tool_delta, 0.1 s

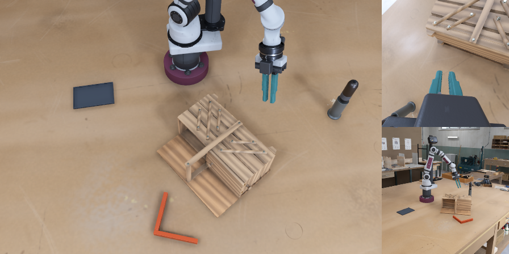R 227 902 612, 7 90 -43, -82 30 48, 13. Camera 1090, -1 87 49, 100 1 0

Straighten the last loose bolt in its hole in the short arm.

R534523507496490514500
